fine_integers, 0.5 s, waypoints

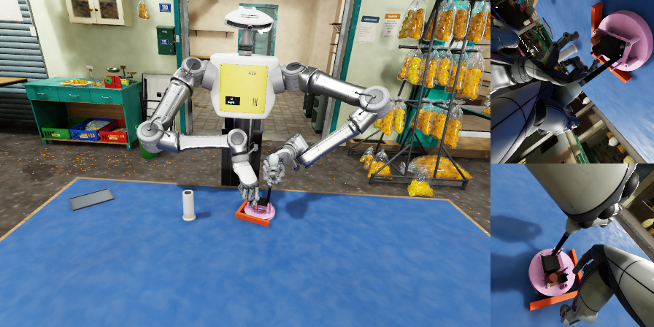R 501 48 56, -12 -7 -99, 86 50 -14, 43, tips 12 10 131, 16 91 132, 7 47 80, -11 43 71. L 568 145 177, 99 8 -14, -6 99 14, 0, tips 19 -52 133, 17 -66 134, 7 -41 78, -10 -36 72. Base. Camera 1391 39 628, -90 -1 -43, -3 100 5
50071,4801,5616,-15356,-26618,1879,4288,1220,1018,13148,1602,9148,13219,697,4704,7996,-1063,4339,7144,56825,14523,17652,503,17160,1631,0,1881,-5175,13323,1693,-6580,13387,698,-4057,7758,-961,-3620,7183,0,0,0

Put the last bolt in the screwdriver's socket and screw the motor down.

50097,4806,5604,-15354,-26616,1887,4239,1227,1008,13147,1664,9165,13229,692,4740,7962,-1062,4344,7148,56847,14527,17172,531,17118,1669,49,1886,-5457,13239,1708,-6391,13338,747,-4249,7467,-977,-3980,6566,2,0,0
